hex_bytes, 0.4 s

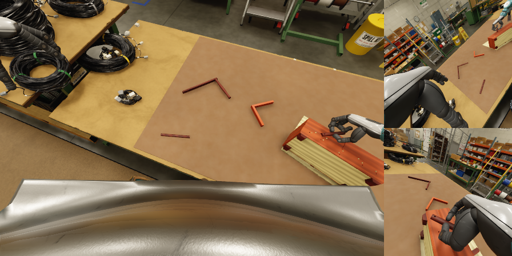R 522 566 269, -39 92 -2, -7 -1 100, 2, tips 19 33 107, 19 57 108, 6 45 63. L -353 273 292, 12 99 -8, -60 0 -80, 96, tips 15 12 123, 21 -106 124, 4 -106 125. Base. Camera 1541, 0 89 46, 100 0 0

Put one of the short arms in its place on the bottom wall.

6947FF92A800800800FFB800800800800800800800800800800800800800800800000800800800800800800800800800800800800
